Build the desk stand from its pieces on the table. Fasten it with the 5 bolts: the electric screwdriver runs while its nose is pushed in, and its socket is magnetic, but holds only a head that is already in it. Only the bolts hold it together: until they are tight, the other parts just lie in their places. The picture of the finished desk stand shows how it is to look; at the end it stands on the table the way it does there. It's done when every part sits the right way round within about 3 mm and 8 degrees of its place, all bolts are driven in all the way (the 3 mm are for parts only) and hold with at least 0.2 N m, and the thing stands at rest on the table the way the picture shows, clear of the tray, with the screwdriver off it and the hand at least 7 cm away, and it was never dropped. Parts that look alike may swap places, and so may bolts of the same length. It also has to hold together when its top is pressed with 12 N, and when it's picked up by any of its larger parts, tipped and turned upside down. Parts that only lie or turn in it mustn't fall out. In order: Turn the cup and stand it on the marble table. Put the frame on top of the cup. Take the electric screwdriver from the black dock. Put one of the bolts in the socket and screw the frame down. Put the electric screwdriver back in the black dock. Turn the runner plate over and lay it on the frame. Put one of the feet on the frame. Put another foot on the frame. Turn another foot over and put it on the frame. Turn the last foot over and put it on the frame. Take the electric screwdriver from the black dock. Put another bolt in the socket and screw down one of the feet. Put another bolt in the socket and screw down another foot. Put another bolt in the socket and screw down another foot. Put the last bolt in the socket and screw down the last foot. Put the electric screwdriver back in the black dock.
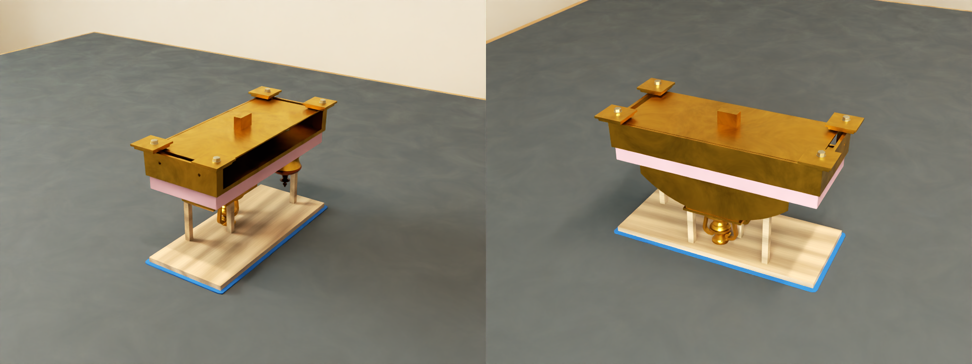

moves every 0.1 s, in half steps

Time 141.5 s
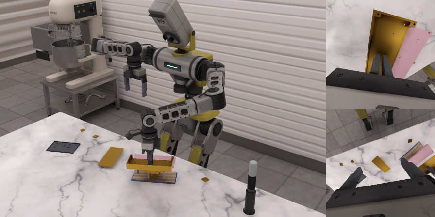C524 R463683698500600500572500430110e416638752 L482731614501600500515500599007e550664633

L501496513
L505496528
L507498549501502502500
L511500565
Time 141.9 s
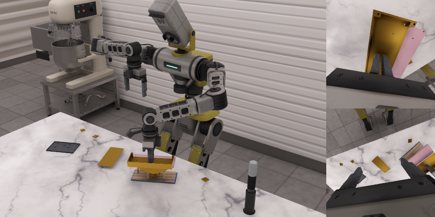C524 R463683698500600500572500430110e416638752 L482731619500600500515500599007e552664633

L510502569e516494498
L510502563
L506506543
L502510521
